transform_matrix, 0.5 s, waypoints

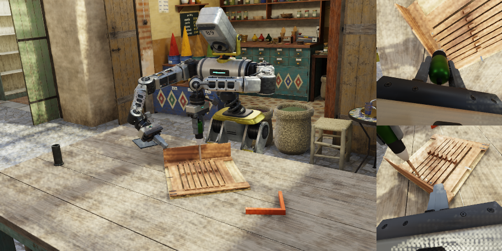R 565 -12 101, 1 85 -52, 100 -1 0, 0. L 479 118 167, 1 0 -100, 100 0 1, 35. Base. Camera 1705 1019 677, -75 -59 -30, -60 80 -6
right matrix: 0.002 1.000 0.011 0.565 0.524 -0.010 0.852 -0.012 0.852 0.004 -0.524 0.101; gripper: 0.000
left matrix: 0.002 1.000 0.010 0.479 1.000 -0.002 -0.003 0.118 -0.003 0.010 -1.000 0.167; gripper: 0.035
base: 0.000 0.000 0.000

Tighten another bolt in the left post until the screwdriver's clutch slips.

right matrix: 0.004 1.000 0.007 0.565 0.533 -0.008 0.846 -0.012 0.846 0.000 -0.533 0.096
left matrix: 0.002 1.000 0.007 0.480 1.000 -0.002 -0.001 0.118 -0.001 0.007 -1.000 0.161; gripper: 0.026
